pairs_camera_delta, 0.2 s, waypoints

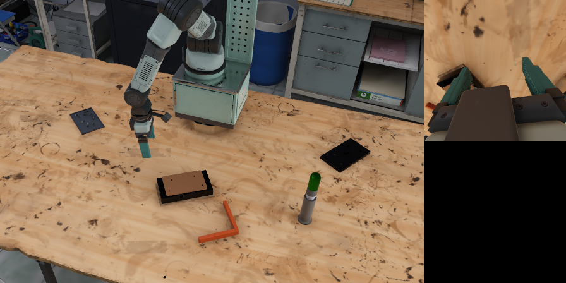R -227 11 1589, 7 76 65, 3 -65 76, 94. Camera 1161, 3 -75 -66

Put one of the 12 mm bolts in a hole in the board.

position x=-71 y=-52 z=+42 rotation rx=+0.3 ry=+5.4 rz=+6.4
